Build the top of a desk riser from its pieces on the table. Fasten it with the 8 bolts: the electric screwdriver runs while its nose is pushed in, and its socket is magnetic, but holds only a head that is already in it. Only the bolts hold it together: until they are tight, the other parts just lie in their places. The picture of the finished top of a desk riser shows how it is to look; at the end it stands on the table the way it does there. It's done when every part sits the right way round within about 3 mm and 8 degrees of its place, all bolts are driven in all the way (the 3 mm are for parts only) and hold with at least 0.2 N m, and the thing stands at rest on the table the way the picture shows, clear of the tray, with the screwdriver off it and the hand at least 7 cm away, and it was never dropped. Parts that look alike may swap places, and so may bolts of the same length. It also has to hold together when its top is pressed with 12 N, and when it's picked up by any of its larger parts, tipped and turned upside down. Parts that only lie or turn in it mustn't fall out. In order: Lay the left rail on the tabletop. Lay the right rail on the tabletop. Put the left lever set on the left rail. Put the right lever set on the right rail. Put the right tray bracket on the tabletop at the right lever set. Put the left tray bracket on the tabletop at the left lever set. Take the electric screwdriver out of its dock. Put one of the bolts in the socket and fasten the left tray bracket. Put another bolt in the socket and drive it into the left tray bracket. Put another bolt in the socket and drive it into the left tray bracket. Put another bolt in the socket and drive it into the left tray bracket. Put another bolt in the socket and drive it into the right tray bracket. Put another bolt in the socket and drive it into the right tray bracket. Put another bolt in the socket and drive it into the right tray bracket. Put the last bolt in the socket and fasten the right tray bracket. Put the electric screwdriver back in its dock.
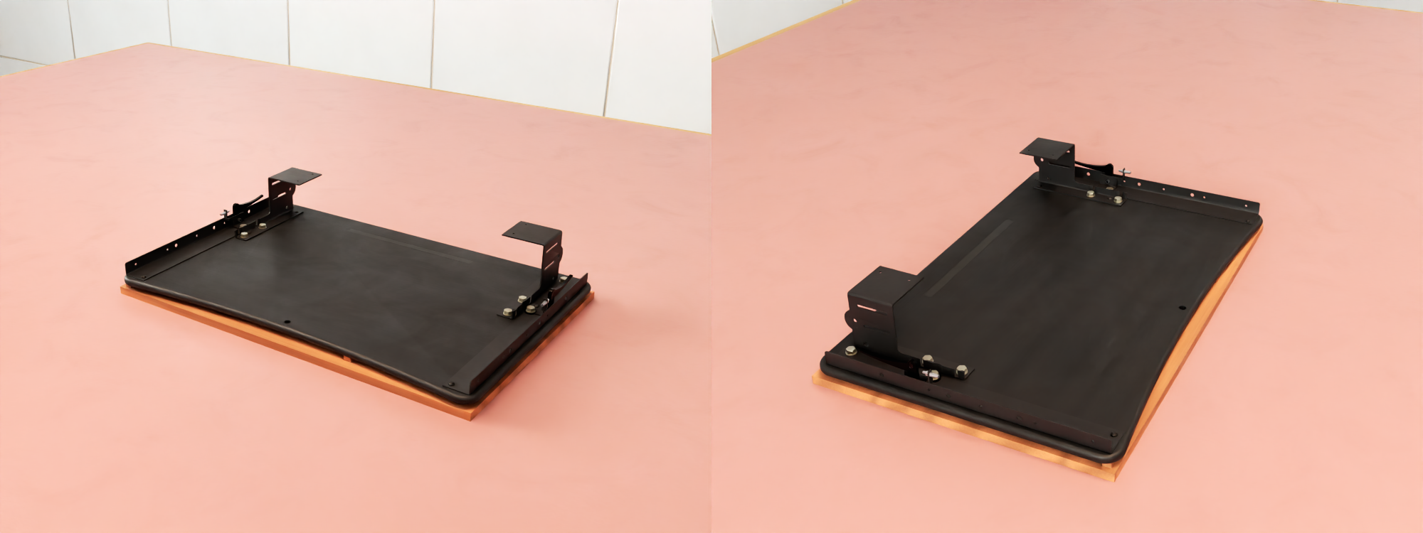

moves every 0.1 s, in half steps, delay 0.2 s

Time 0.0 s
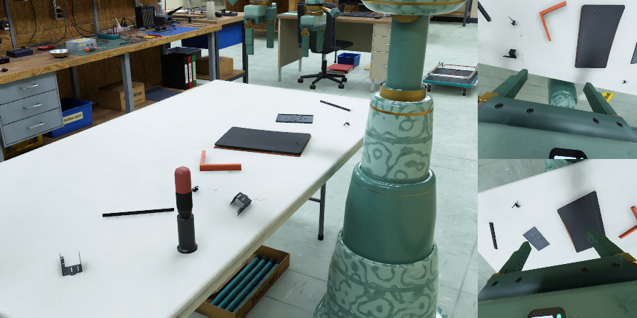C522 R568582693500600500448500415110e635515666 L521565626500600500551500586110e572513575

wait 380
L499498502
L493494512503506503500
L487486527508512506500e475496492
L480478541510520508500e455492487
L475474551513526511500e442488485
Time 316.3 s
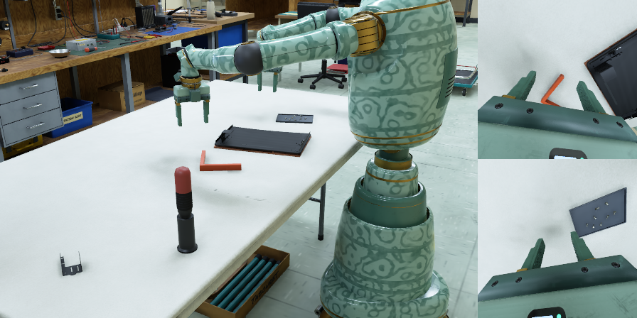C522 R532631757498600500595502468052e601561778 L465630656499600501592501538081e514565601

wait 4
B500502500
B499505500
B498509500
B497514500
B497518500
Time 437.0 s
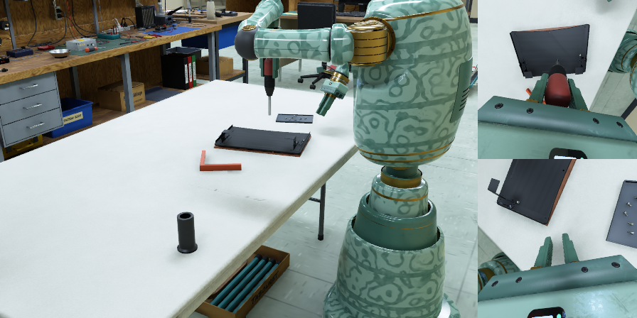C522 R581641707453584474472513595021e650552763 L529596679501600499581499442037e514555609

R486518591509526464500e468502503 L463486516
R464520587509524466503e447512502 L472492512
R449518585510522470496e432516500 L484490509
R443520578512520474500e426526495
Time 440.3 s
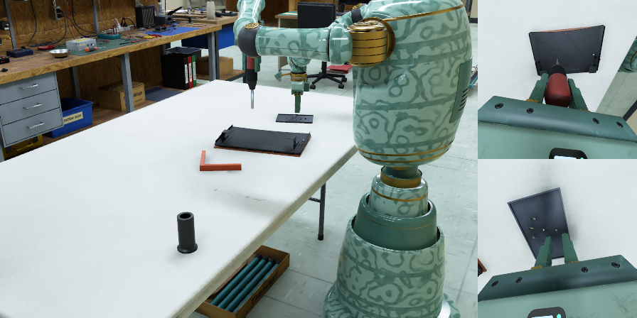C522 R564652751500600499519501598020e625557759 L516592685500600499581499442037e516555614

R500514500502498499494
R502518499502498499500
R502520499501496502500
R502516499
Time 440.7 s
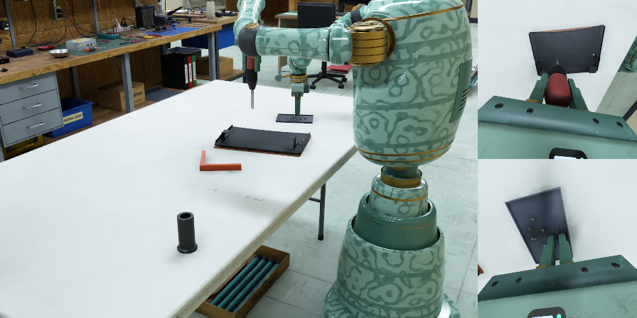C522 R564654751500600500518500598009e624558759 L516592685500600499581499442037e516555614

R502510499
R499506498
R499504498
R502502499
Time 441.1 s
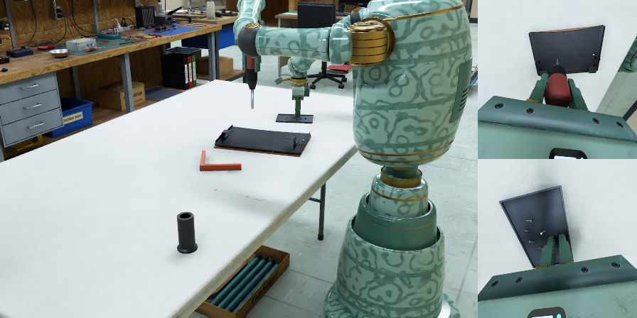C522 R564657751499600500516500599009e624560758 L516592685500600499581499442037e516555614

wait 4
R502502499500500500497
hold
hold
hold
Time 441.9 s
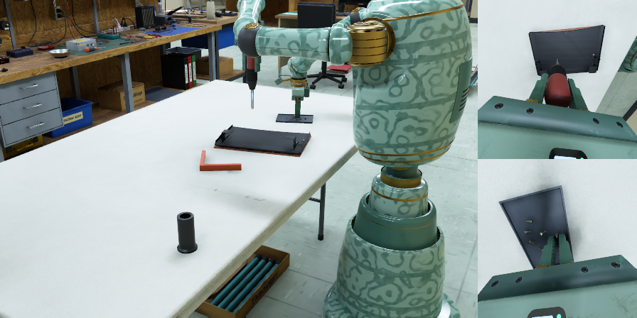C522 R564658751499600500516500599004e624560758 L516592685500600499581499442037e516555614

hold
R502492499
R502480499
R500470500
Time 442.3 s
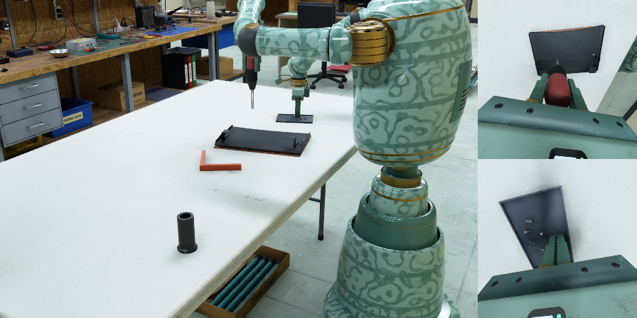C522 R564658751499600500516500599003e624560758 L516592685500600499581499442037e516555614

R502468499
R502478499
R500490500
hold
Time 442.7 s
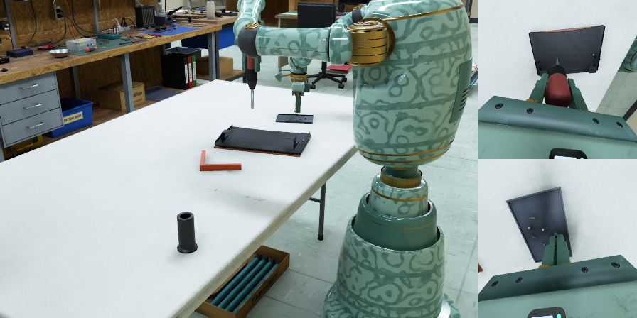C522 R564652751499600500516500599003e625558759 L516592685500600499581499442037e516555614

hold
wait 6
R501498498
R498498494503502503500 L504496505
R493496489507504509500 L510498514
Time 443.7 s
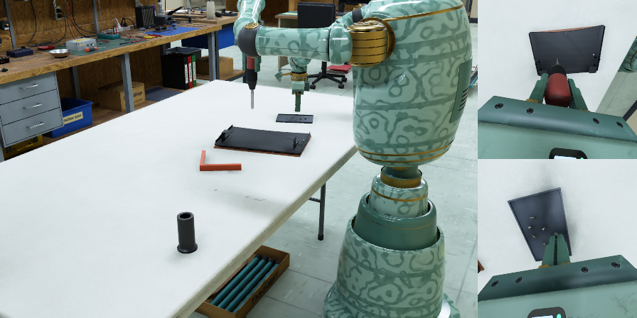C522 R564652751499600500516500599003e625557759 L516592685500600499581499442037e516555614

R488494478511508516500 L518498526
R481492470515510523500 L522496535
R478492465518512528500 L529496544
R475492461520512534500 L537498550
